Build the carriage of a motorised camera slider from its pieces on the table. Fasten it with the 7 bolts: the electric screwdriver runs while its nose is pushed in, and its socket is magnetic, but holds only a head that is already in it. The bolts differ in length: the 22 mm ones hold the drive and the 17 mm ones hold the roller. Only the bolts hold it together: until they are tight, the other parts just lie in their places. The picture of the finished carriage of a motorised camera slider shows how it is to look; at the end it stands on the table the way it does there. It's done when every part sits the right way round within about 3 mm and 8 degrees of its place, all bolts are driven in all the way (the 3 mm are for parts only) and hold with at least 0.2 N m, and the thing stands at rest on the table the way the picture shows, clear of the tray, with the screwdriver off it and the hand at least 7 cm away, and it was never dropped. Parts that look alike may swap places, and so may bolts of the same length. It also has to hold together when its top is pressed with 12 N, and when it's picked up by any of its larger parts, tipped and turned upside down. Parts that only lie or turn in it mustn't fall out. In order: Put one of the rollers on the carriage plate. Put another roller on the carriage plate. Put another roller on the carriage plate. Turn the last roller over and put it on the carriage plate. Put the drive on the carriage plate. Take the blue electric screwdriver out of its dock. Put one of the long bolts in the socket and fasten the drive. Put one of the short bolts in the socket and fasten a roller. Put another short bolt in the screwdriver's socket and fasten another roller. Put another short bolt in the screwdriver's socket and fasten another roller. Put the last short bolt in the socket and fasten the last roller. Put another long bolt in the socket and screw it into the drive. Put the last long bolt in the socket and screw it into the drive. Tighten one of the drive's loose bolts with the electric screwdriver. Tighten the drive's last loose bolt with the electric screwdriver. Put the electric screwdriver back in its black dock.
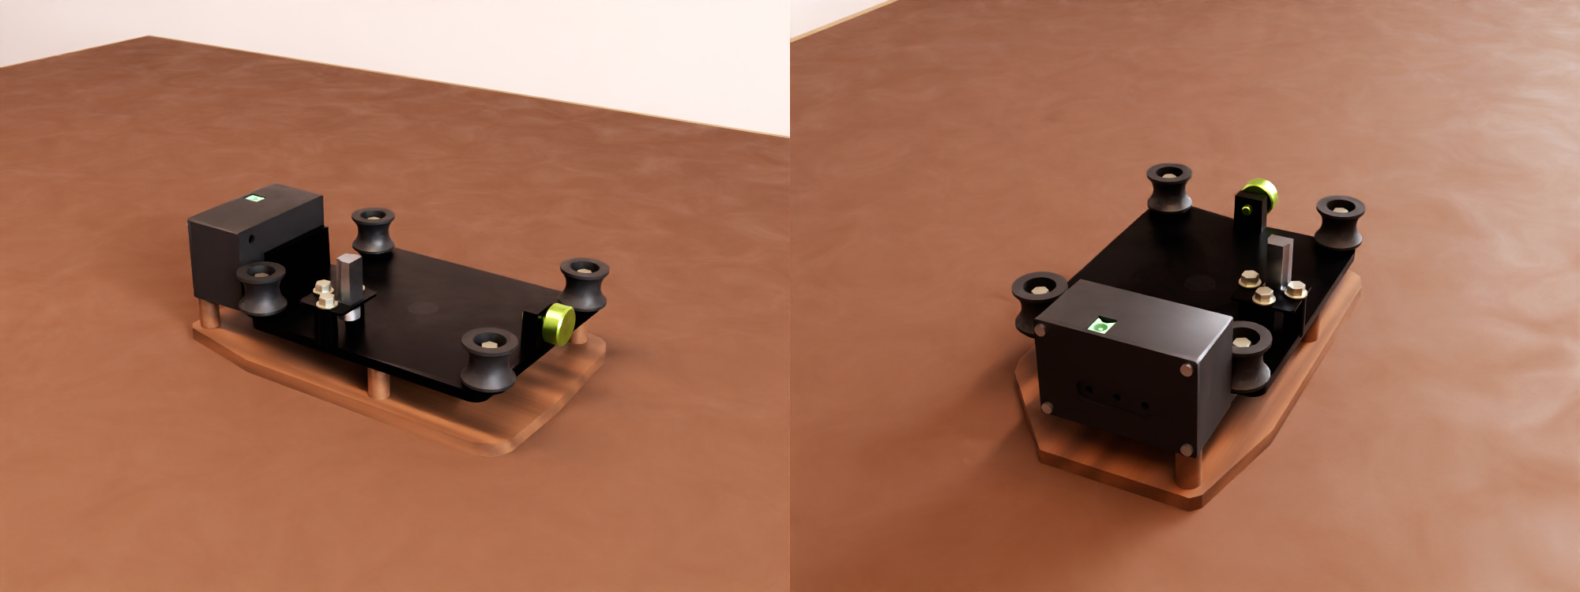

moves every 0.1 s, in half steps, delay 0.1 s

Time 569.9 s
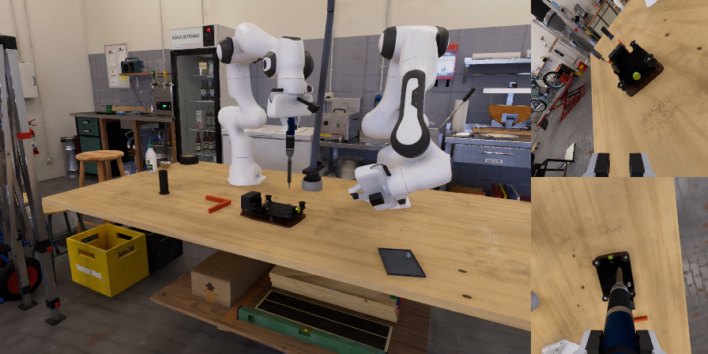C514 R521529540501600499432500426029e476453648 L572577508416541535554573543017e627457557

R421528542 L521514479439532505500
R434530536 L521514479440532504500
R457540524 L521514479442534502500
R481546512 L518514478444536501500
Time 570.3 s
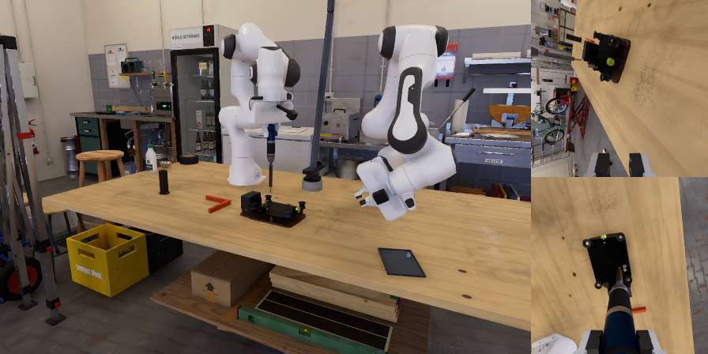C514 R506536548501600499432500427029e479450660 L576580504423554533556583493017e627456558

R495542504 L519514479444538503500
R500530500 L519514479446540502500
R502514499 L521514479448542500500
L521514479448544500500
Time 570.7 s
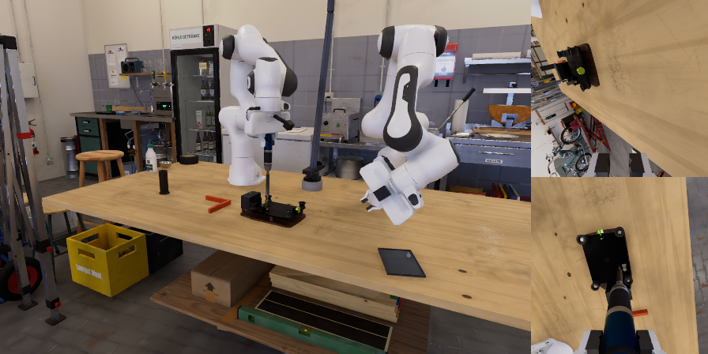C514 R505544549501600499432500427029e478450658 L580583499431566529545571446017e626456558

R500498500 L521512479449546499500
L521512479451548499500
L521514479453550498500
L521516479455550497500
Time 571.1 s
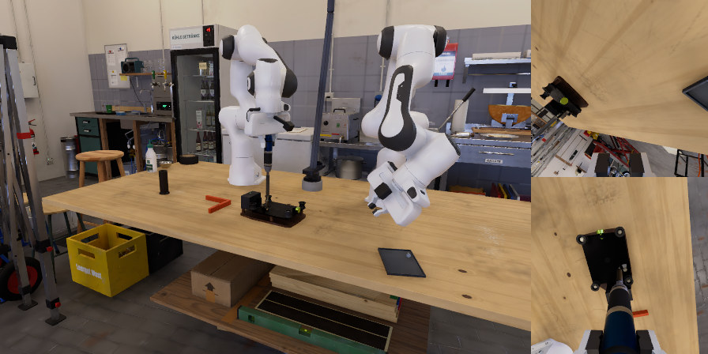C514 R505545549501600499432500427029e478450658 L584585495441577525520544412017e626456558

L519514479457552497500
L519512481459554496500
L521512481461556496500
L521514481462556493500
